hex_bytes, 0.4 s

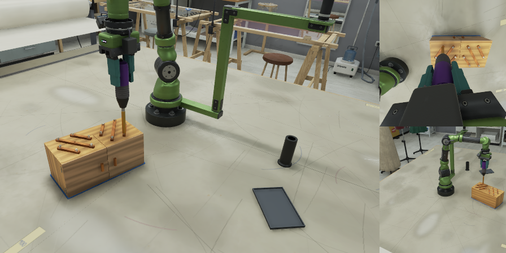R -163 292 729, 0 100 -1, -60 -1 -80, 37. Camera 1348, 3 51 86, 100 -6 0

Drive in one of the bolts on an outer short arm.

7F88027B6800800800B6E
